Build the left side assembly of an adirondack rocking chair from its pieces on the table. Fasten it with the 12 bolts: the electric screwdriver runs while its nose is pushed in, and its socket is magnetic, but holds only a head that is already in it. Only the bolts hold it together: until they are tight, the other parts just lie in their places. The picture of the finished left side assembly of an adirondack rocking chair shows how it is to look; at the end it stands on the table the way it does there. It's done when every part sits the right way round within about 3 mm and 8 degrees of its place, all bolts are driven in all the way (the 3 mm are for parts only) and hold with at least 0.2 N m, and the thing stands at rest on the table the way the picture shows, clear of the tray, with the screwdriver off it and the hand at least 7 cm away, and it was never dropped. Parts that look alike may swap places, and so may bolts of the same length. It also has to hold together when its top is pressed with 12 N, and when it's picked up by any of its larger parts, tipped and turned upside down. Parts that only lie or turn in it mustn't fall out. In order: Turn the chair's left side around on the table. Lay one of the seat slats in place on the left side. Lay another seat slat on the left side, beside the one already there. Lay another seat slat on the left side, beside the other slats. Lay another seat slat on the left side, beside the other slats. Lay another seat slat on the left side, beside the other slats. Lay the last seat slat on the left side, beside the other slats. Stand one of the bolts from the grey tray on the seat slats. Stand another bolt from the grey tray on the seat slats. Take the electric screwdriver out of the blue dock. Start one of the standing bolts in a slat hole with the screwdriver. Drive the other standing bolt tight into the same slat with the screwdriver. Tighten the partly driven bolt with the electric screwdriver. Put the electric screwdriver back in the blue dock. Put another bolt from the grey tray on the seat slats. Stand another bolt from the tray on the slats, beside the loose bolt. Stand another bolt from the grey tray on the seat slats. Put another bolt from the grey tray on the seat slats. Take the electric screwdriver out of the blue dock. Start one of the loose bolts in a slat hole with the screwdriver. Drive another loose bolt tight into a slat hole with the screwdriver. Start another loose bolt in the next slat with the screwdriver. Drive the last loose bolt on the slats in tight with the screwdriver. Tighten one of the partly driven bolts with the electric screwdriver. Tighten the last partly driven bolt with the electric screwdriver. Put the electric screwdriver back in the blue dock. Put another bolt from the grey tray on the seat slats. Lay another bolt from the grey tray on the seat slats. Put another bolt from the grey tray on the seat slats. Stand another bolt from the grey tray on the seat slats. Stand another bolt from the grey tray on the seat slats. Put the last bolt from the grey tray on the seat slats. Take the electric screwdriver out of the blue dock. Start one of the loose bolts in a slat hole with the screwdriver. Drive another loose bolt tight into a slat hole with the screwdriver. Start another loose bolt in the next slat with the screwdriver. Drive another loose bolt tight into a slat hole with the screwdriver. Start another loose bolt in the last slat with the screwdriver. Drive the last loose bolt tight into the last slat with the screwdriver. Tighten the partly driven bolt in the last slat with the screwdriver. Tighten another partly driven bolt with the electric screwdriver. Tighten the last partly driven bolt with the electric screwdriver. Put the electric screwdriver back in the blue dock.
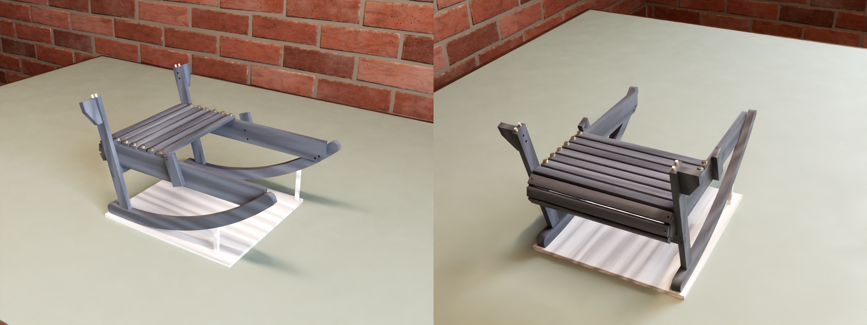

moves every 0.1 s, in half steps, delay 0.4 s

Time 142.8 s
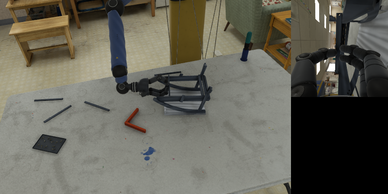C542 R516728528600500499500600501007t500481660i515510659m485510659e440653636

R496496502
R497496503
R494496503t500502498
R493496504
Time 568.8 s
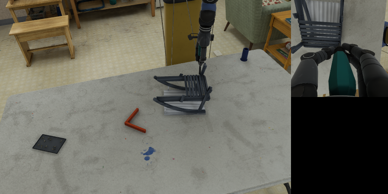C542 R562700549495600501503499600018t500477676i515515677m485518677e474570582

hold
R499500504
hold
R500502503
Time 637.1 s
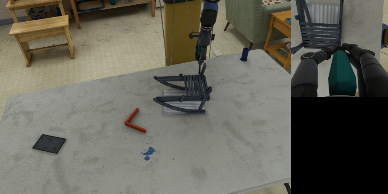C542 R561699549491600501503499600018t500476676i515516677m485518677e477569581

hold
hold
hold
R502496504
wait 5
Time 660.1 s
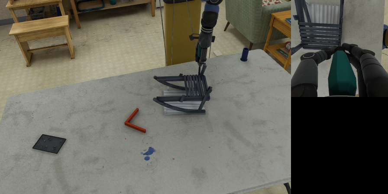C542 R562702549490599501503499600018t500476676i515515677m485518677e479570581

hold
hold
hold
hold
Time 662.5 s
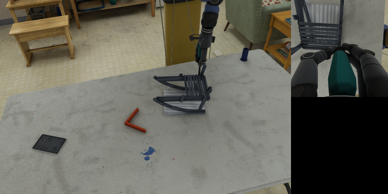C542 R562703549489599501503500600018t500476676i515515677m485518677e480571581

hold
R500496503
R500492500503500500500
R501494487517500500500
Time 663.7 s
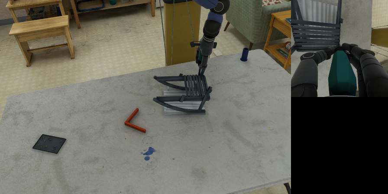C542 R562703542490596528503472596018t500476676i515516677m485518677e493570578

hold
hold
R503496503
hold
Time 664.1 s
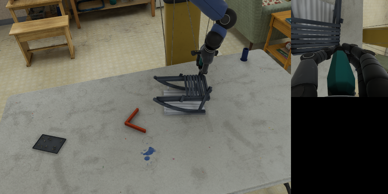C542 R561704537491589544502456590018t500476676i515515677m485518677e509572576

hold
hold
hold
hold
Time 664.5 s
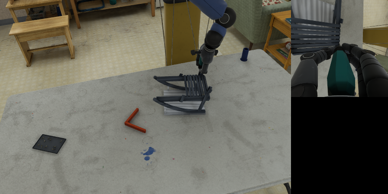C542 R561704538491590544502456590018t500476676i515515677m485518677e508572576

hold
hold
hold
hold
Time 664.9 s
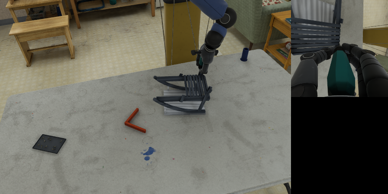C542 R561704538490589544502456590018t500476676i515515677m485518677e508572576

hold
hold
hold
hold
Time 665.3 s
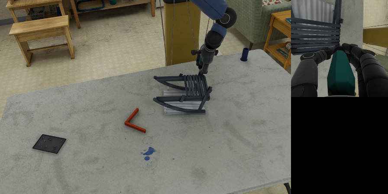C542 R561704538490589544502456590018t500476676i515515677m485518677e508572576

hold
hold
hold
hold
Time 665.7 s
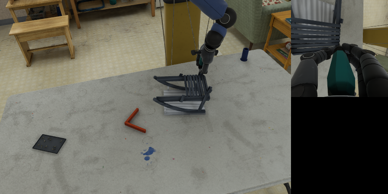C542 R561704538490589544502456590018t500476676i515515677m485518677e508572576

hold
hold
hold
hold
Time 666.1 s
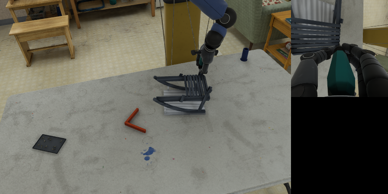C542 R561704538490589544502456590018t500476676i515515677m485518677e508572576

hold
hold
hold
hold
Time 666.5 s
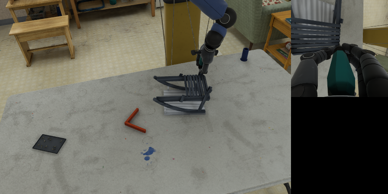C542 R561704538490589544502456590018t500476676i515515677m485518677e508572576

hold
hold
hold
hold
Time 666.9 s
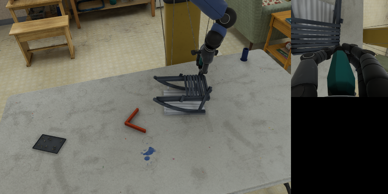C542 R561704538490589544502456590018t500476676i515515677m485518677e508572576

Ri500484493
hold
hold
hold
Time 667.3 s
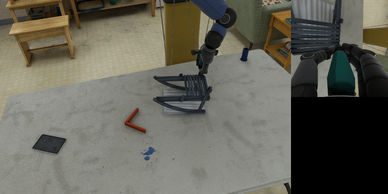C542 R561704538490589544502456590018t500476676i515515677m485518677e508572576

hold
hold
hold
hold
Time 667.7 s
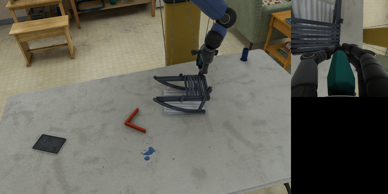C542 R561704538490589544502456590018t500476676i515515677m485518677e508572576

hold
hold
hold
hold
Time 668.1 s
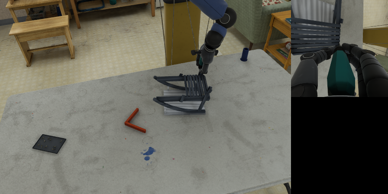C542 R561704538490589544502456590018t500476676i515515677m485518677e508572576

hold
hold
R500494503
R499490501
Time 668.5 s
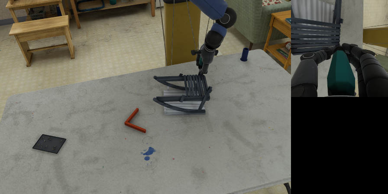C542 R561704538490589544502456590018t500476676i515515677m485518677e508572576

R500486494496498502500
R500484486493498502500
R501480473489500500500
R500476459483500500500
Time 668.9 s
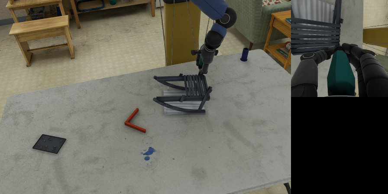C542 R561704538490589544502456590018t500476676i515515677m485518677e508572576

R504474443476500499500
R507474432470500499500
R505476425466500501500
R504478426466500501500
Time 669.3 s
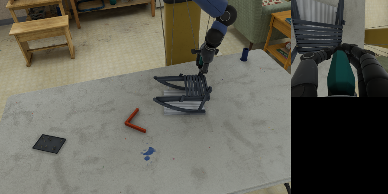C542 R561701534490591539502461592018t500476676i515515677m485518677e508569576

R502480436470500499500
R503482448476500499500e499492501
R500486462482500499500
R499488477487500499500
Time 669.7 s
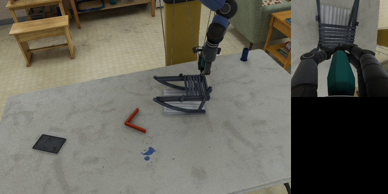C542 R561697518489597520502480598018t500476676i515515677m485518677e506565577

R500492492
hold
hold
R502496504499500501500
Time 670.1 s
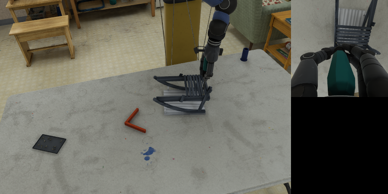C542 R561694506489599504502497600018t500476676i515515677m485518677e504562578

hold
hold
R500494503
hold
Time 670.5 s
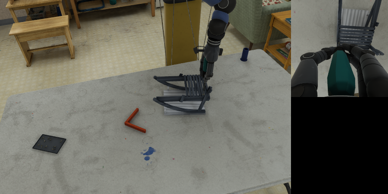C542 R561694504490599501502499600018t500476676i515515677m485518677e503562578

hold
hold
hold
hold
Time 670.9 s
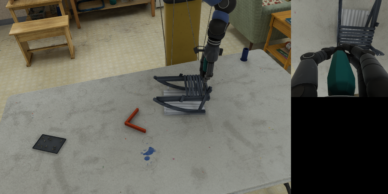C542 R561694504489599500502500600018t500476676i515515677m485518677e504561578

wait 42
R501500501
R501508501
R502516504e501536493
R502518504
R500516503e503536494
R503512503
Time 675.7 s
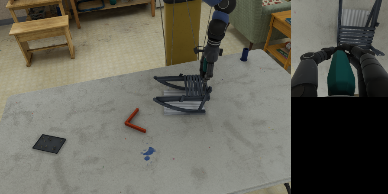C542 R561695504489599501502500600018t500476676i515515677m485518677e504562578

R503506503
R503500503
R503502503
R501504501
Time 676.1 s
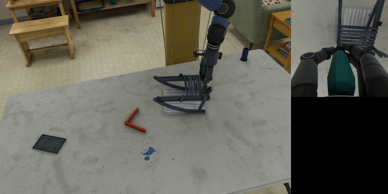C542 R561699504489599501502500600018t500476676i515515677m485518677e503567577

R501506501
R501506501
hold
R502504504
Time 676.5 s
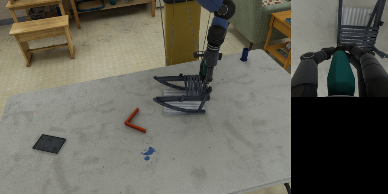C542 R561701504489599501502500600018t500476676i515515677m485518677e503569577

hold
hold
hold
hold
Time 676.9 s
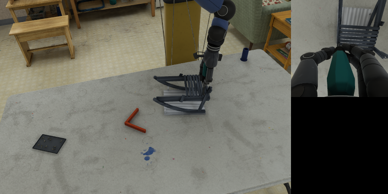C542 R561701504489599501502499600018t500476676i515516677m485518677e504569577

hold
hold
hold
hold
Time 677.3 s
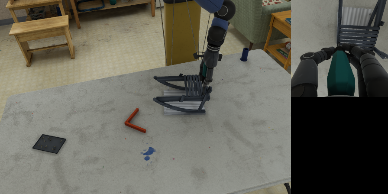C542 R561701504489599501502500600018t500476676i515516677m485518677e504570577

hold
hold
hold
hold
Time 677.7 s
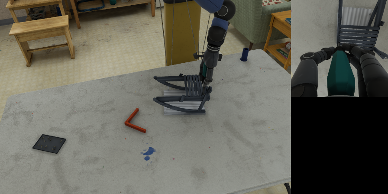C542 R561701504489599501502500600018t500476676i515516677m485518677e504570577

hold
R502504504
R502506504
hold
